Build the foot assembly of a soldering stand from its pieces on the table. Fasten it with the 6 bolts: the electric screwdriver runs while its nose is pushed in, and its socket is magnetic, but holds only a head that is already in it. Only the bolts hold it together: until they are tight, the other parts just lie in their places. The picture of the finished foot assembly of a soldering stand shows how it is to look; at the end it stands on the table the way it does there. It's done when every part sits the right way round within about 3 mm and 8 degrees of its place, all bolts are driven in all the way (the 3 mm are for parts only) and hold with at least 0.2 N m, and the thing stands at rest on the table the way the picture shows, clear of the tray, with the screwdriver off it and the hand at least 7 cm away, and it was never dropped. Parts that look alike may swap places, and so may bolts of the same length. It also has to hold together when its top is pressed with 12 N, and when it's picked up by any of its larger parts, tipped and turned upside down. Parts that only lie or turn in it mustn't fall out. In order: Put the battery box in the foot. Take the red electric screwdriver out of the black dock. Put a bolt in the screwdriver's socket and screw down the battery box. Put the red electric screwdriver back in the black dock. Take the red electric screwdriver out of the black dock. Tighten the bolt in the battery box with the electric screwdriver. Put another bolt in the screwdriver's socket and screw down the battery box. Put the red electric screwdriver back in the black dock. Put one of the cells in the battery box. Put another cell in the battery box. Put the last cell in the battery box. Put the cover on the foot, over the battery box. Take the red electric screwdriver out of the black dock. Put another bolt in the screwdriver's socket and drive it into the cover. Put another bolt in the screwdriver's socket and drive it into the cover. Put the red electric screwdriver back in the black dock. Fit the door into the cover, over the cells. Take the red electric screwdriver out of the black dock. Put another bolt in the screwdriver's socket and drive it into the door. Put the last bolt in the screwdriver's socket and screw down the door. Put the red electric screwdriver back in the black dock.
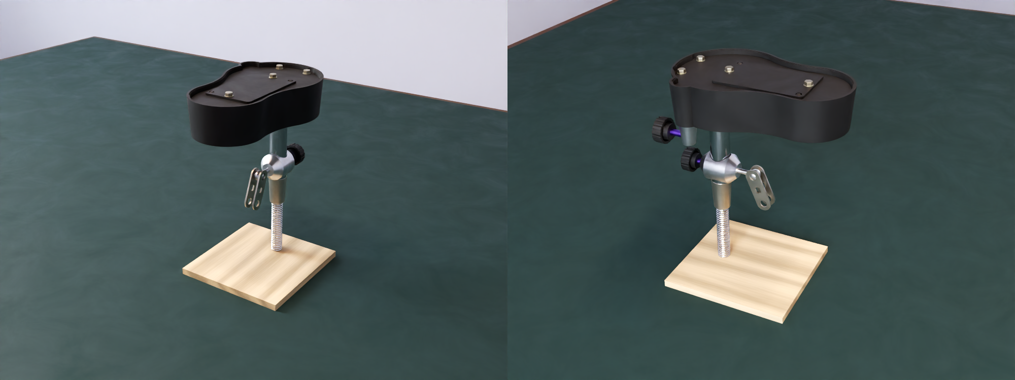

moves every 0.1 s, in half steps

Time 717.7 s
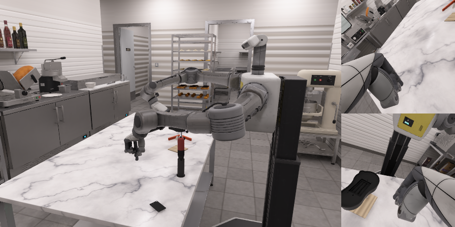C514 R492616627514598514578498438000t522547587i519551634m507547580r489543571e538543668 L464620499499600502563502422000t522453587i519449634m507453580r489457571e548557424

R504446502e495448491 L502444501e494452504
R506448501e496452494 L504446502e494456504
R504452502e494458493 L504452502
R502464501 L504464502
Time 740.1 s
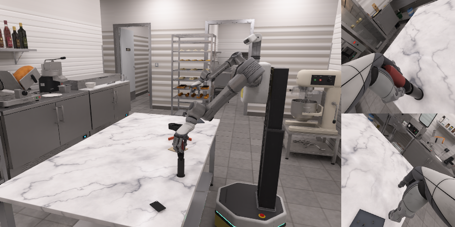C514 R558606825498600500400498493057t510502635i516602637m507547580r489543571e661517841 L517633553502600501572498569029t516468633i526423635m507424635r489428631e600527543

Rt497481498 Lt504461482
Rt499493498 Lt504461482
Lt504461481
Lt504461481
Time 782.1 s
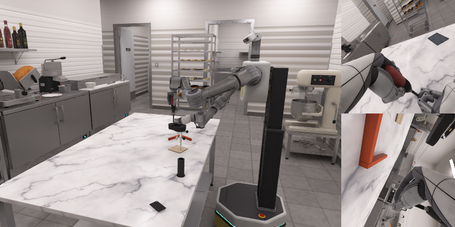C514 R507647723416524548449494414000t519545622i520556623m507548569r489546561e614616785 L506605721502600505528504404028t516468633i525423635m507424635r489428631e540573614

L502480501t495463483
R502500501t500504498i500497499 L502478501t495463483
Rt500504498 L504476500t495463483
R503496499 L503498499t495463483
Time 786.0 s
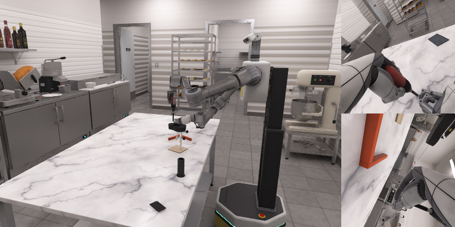C514 R507647723416524548449494414000t519546622i521554622m507548569r489546562e614616785 L506603721502600505528504404028t516468633i525423635m507425635r489428631e540572614

Rt502521489i503482488m500500501r499500500 L506476496t495463483
R504498500t503527484i505476482m500500499r500500499 L506458492t495462483
R507496499t503526484m500500499 L506438483t495462483
R512494497498500499500t502517491i503485490m500500502r500499502 L509424471500502500500t495463483
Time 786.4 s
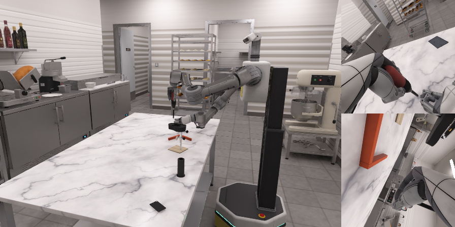C514 R508647723416525548449494414000t519547622i520554622m507548569r489546561e614616785 L507594718502600505528504404028t516468633i525423635m507425635r489428631e539568612

R513488499495504496500t500504498i500497498m500500505r500499506 L511418457t495463483
R507478508489508491500t499493501i499508502m500499509r500499506 L515422443500502500500t495462483
R498470523479514484500t499496501i499505502r500499506 L517428429t495462483
R487466549467520476500t499494500i499507501m500500505r500499505 L519436419500502500500t495462483
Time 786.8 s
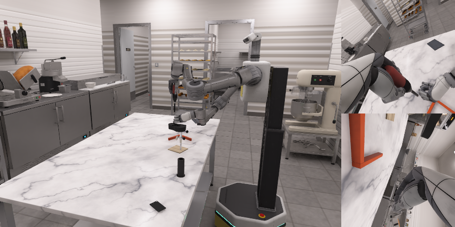C514 R508643726422538550442489419000t518542622i519559624m507547578r489544569e615616786 L509579706502600505527505404028t516468633i525423635m507425635r489428631e540559602

R483464571458526468500t499494500i499506500e492476533 L524442412t495463483
R487462588453530463500m500500502 L526450409t495463483
R494464596451530463500 L527456405t495462483
R504470598451530463500 L530462404499502497500t495462483
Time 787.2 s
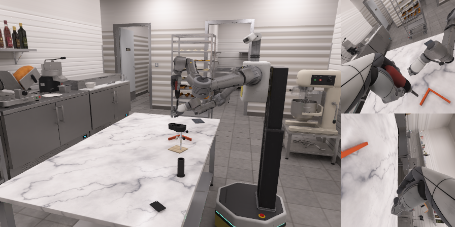C514 R507638744447572545424482438003t517537622i519565624m507547580r489544571e615611795 L514570686501600506526505404028t516468633i525423635m507425635r489428631e547552585

R512474600451532463500e505460557 L531464402t495462483
R514482601451532463500 L529472401498502499500t495462483
R517486604453530463500 L526480398t495463483
R524492603453526463500 L526488398498502499500t495463483
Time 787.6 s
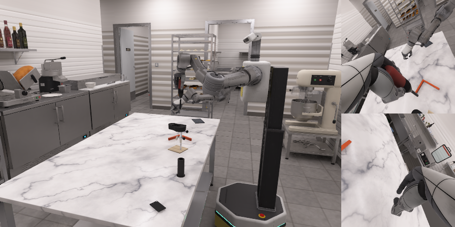C514 R511636765477595523408487462003t517537622i519565624m507547580r489544571e617603807 L520565665501600506525505403028t516468633i525423635m507425635r489428631e560545567

R530494599458518466500 L527496400t495462483
R534498599467502470500 L526504409501502498500t495462483
R537502598478482477500 L522514418t495462483
R539506594487460485500 L519524434t495462483
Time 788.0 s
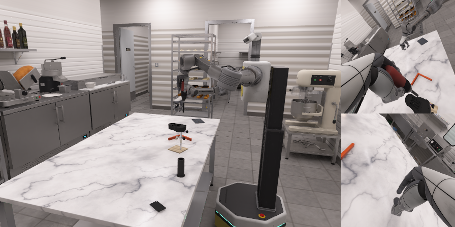C514 R519636784497600502408498460003t517537622i519565624m507547580r489544571e624591821 L524567647501600506524506403028t516468633i525423635m507425635r489428631e578538553

R540510591493446492500 L516534450t495463483
R543512590497436497500 L510544467t495463483e529490484
R547514587498432499500e500454524 L506548481498502499500t495463483
R547512585500430500500 L504546491t495462483e503514497
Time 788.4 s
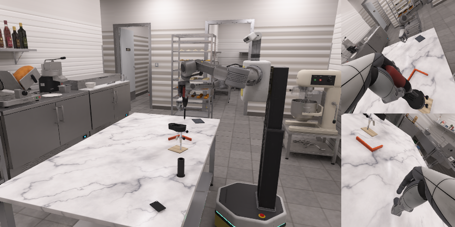C514 R527639802498600500435499424003t517537622i519565624m507547580r489544571e628578830 L526577641502600506523505403028t516468633i525423635m507425635r489428631e586535548

R551518582500430500500 L505540498t495462483
R553518583500430500500 L503524499t495462483
R557528578499430497500 L504516500t495463483
R559530573499428497500 Lt495463483
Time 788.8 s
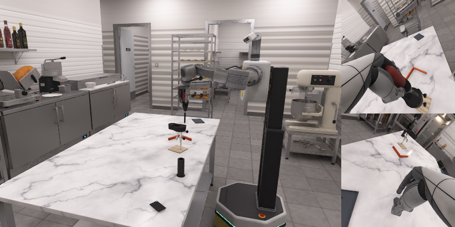C514 R538644819498600498480498402003t517537622i519565624m507547580r489544571e625575830 L526583640502600506523505403028t516468633i525423635m507425635r489428631e587537548

R561534565501428498500 Lt495462483
R566540558503430497500 Lt495462483
R568546548503432497500 Lt495462483
R569548537503434497500 Lt495462483
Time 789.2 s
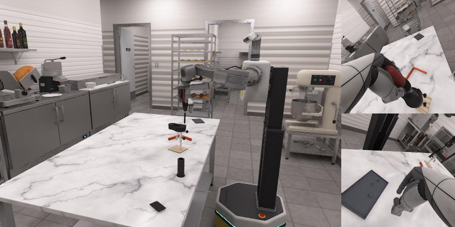C514 R550652831498600497529498404003t517537622i519565624m507547580r489544571e619576827 L526583640502600506523505403028t516468633i525423635m507425635r489428631e587537548

R564548522503438497500 Lt495462483
R553544509503448497500 Lt495462483
R541538501502458496500 Lt495462483
R529526498501472498500 Lt495462483
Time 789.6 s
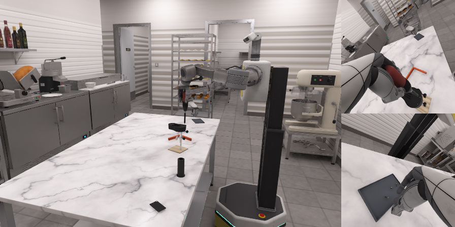C514 R560661832500600497560498420003t517537622i519565624m507547580r489544571e619579825 L526583640502600506523505403028t516468633i525423635m507425635r489428631e587537548

R520516496503484499500 Lt495462483
R511506496503492499500 Lt495462483
Lt495462483
Lt495462483
Lt495462483
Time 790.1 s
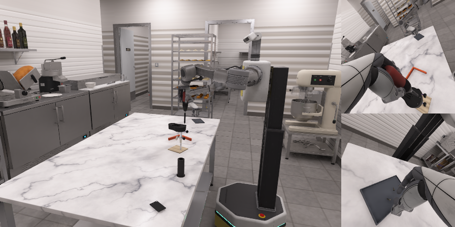C514 R561662832501600499564499423003t517537622i519565624m507547580r489544571e620580825 L526583640502600506523505403028t516468633i525423635m507425635r489428631e587537548

Lt495462483
Lt495462483
Lt495462483
Lt495462483
Lt495462483
Lt495462483
Lt495462483
Lt495462483
Lt495462483
Lt495462483
Lt495462483
Lt495462483
Lt495462483
Lt495462483
